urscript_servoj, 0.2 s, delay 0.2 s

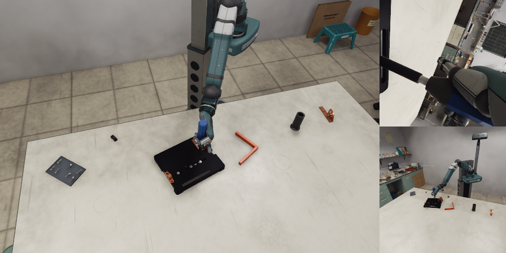R joints 72 52 89 -31 -76, 268 -726 186, -34 -85 -41, 93 -36 -2, 0, tips 65 96 79, 21 37 84, 5 32 74. Torso joints 636. Base. Camera 612 -1255 1047, -36 54 -76, 83 56 0
servoj([1.2531, 0.9029, 1.5550, -0.5358, -1.3267])
rq_move(255)
set_thumb([0.065, 0.096, 0.079])
set_index([0.021, 0.037, 0.084])
set_middle([0.005, 0.032, 0.074])
set_torso([0.636])
set_base([0.000, 0.000, 0.0000])

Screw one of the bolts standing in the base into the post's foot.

servoj([1.2514, 0.9836, 1.5277, -0.5868, -1.3239])
set_thumb([0.064, 0.096, 0.080])
set_index([0.021, 0.036, 0.074])
set_middle([0.005, 0.035, 0.064])
set_base([0.000, 0.000, 0.0001])
